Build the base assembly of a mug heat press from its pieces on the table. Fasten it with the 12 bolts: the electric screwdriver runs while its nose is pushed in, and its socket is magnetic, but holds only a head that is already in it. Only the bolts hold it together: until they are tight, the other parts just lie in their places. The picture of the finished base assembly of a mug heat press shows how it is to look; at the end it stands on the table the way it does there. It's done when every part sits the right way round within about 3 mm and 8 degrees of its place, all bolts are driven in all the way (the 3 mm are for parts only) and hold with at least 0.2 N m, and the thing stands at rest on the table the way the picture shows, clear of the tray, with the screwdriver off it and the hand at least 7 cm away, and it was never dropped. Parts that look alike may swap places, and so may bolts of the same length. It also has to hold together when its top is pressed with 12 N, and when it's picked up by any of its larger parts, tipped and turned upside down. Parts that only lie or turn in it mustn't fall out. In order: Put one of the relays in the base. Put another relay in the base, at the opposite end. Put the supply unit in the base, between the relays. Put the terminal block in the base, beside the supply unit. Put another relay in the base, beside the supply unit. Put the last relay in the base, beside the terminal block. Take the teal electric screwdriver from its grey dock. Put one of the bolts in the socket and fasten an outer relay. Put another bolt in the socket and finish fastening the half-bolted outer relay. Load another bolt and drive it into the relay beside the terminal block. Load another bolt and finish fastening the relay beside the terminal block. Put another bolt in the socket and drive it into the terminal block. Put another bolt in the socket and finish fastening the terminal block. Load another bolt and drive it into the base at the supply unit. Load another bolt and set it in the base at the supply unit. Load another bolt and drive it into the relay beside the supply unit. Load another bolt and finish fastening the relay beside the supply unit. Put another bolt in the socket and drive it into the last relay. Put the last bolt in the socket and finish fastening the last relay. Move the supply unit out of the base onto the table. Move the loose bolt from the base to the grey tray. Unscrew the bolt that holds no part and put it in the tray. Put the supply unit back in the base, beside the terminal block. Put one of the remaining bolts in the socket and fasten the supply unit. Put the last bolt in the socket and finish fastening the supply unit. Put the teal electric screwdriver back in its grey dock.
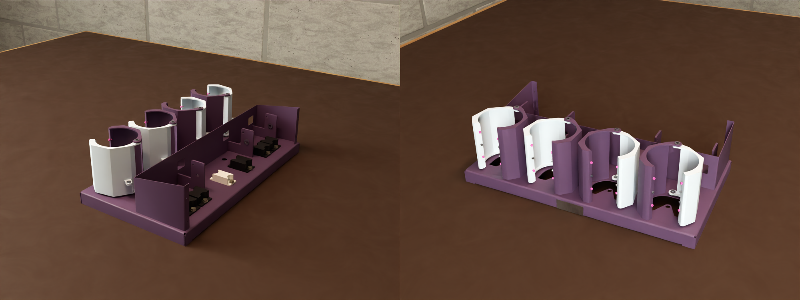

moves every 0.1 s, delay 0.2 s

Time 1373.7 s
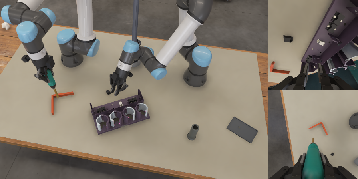C554 R399733435503600500525499597036 L474786451463581454573495432024

R547501507500471500500 L500515500496498506500
R551502508500468500500 L499510499
R553503508500467499500
R553504507500467499500
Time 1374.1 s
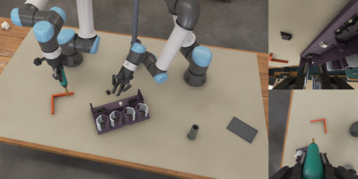C554 R416734438501600501488499599036 L475790452454568443578500437024

R553504507500467499500
R552503508500467499500
R552502508500467499500
R552503508500467499500
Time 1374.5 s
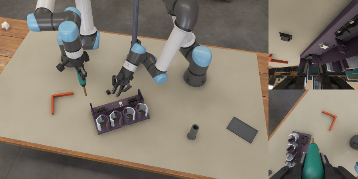C554 R439736441501600502442499581036 L475791452454568443578500437024

R551504508501467499500
R543508506501472499500
R534513504500479499500
R521519502500487499500
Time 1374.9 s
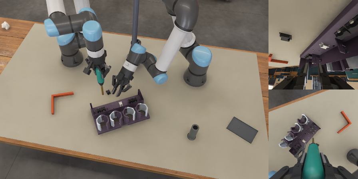C554 R461738445500600502410499544036 L475791452454568443578500437024

R511524501500493499500
R504527500500497499500
R501528499
R499528499
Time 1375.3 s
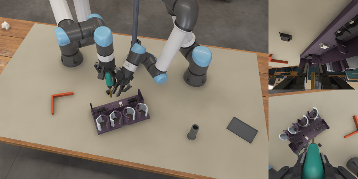C554 R469748446500600503404500527036 L475791452454568443578500437024

R499526500
R499521500
R499515501
R499507501
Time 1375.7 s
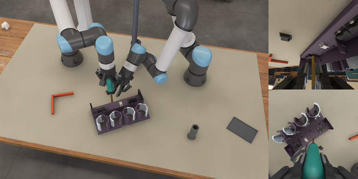C554 R469760446500600503404500527036 L475791452454568443578500437024

R500501500
hold
hold
hold
hold
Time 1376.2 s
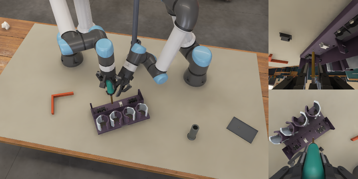C554 R469763446500600503404500527036 L475791452454568443578500437024

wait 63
R500500499
R500501498
R499501498
R499501499
R500501500
R500502500
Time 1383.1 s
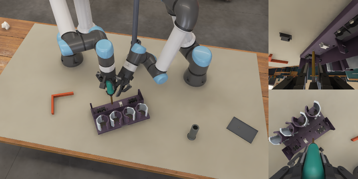C554 R469763445500600503404500527036 L475791452454568443578500437024

R500501500
R500501500
hold
R500501500
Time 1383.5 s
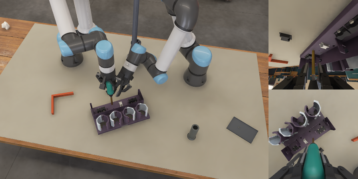C554 R469765445500600503404500527036 L475791452454568443578500437024

hold
R500500500
R500500500
R501500500
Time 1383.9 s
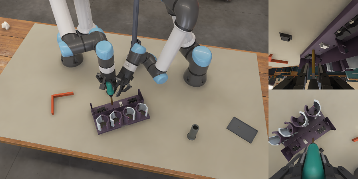C554 R469765445501600503404500527036 L475791452454568443578500437024

hold
R500500500
hold
hold
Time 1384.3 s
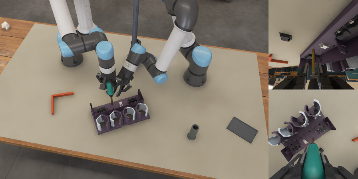C554 R469766445500600503404499527036 L475791452454568443578500437024

hold
hold
hold
hold
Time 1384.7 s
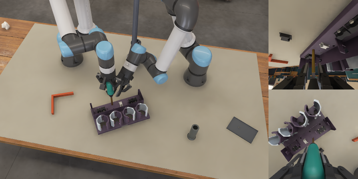C554 R469766445500600503404500527036 L475791452454568443578500437024

hold
hold
hold
hold
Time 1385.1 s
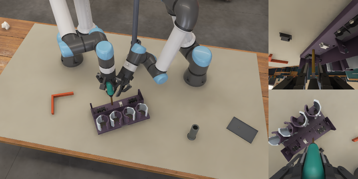C554 R469766445500600503404500527036 L475791452454568443578500437024

hold
hold
hold
hold
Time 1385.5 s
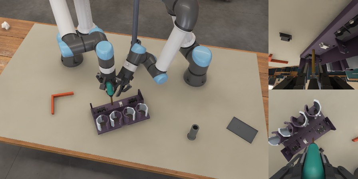C554 R469766445500600503404500527036 L475791452454568443578500437024

hold
hold
hold
hold
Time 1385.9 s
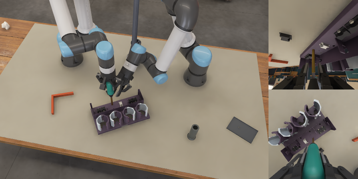C554 R469766445500600503404500527036 L475791452454568443578500437024

hold
hold
hold
hold
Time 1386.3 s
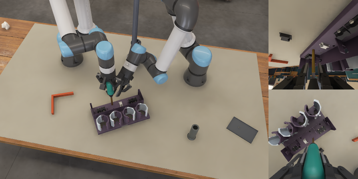C554 R469766445500600503404500527036 L475791452454568443578500437024

hold
hold
hold
hold
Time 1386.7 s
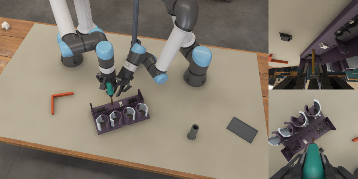C554 R469766445500600503404500527036 L475791452454568443578500437024

hold
hold
hold
hold
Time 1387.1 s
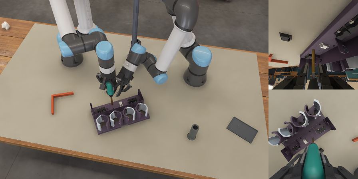C554 R469766445500600503404500527036 L475791452454568443578500437024

hold
hold
hold
hold
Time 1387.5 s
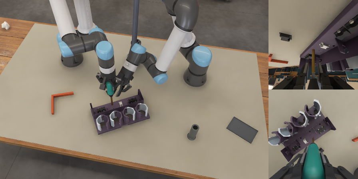C554 R469766445500600503404500527036 L475791452454568443578500437024

hold
hold
hold
hold
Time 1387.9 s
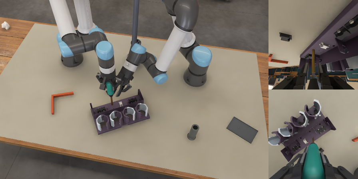C554 R469766445500600503404500527036 L475791452454568443578500437024

hold
hold
hold
hold
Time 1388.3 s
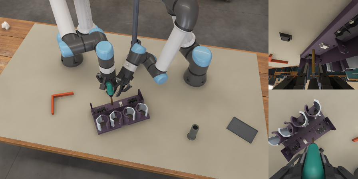C554 R469766445500600503404500527036 L475791452454568443578500437024

hold
hold
hold
hold
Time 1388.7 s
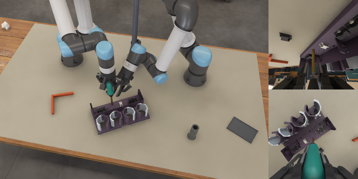C554 R469766445500600503404500527036 L475791452454568443578500437024

hold
hold
hold
hold
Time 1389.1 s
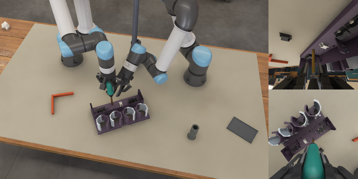C554 R469766445500600503404500527036 L475791452454568443578500437024

hold
hold
hold
hold
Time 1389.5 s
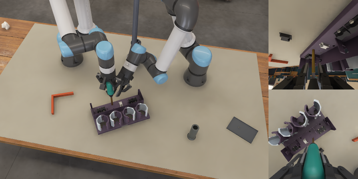C554 R469766445500600503404500527036 L475791452454568443578500437024

L499501499
L496505496
L494509492
L493512490
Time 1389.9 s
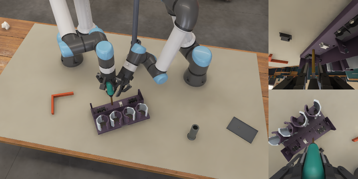C554 R469766445500600503404500527036 L475791452454568443578500437024

L493512491
L493511491
L493510490
L494510491
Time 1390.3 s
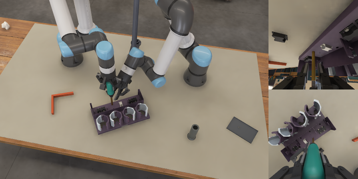C554 R469766445500600503404500527036 L472796449454568443578500437024

L495508493
L496505496
L498503497
L499502499
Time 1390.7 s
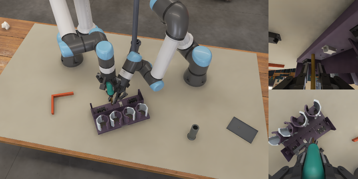C554 R469766445500600503404500527036 L469800445454568443578500437024

hold
hold
hold
hold
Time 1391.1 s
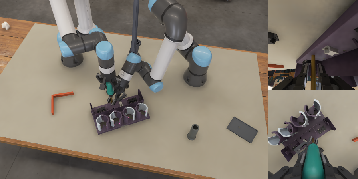C554 R469766445500600503404500527036 L468801444454568443578500437024

hold
hold
hold
hold
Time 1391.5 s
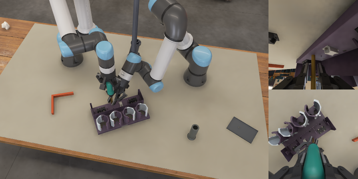C554 R469766445500600503404500527036 L468801444454568443578500437024

hold
hold
hold
hold
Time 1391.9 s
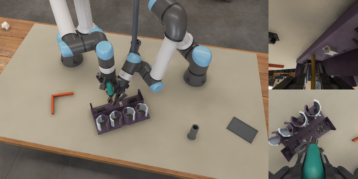C554 R469766445500600503404500527036 L468801444454568443578500437024

hold
hold
hold
hold
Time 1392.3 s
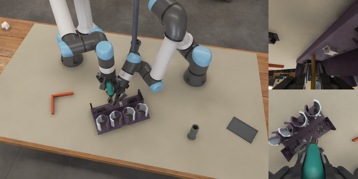C554 R469766445500600503404500527036 L468801444454568443578500437024

hold
hold
hold
hold
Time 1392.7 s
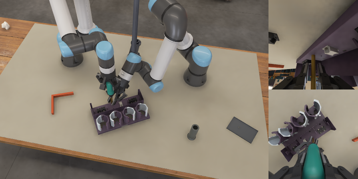C554 R469766445500600503404500527036 L468801444454568443578500437024

hold
hold
hold
hold
